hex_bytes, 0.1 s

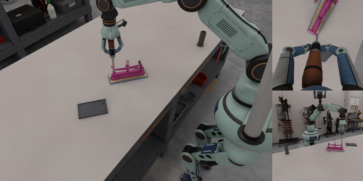R -124 608 854, -1 100 2, 26 2 -97, 23, tips 0 -26 144, 14 7 142, -15 7 142. Base. Camera 836, 0 73 69, 100 1 0

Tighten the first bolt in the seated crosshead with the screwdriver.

800800800800800800F28800800800800800800800800800800800800
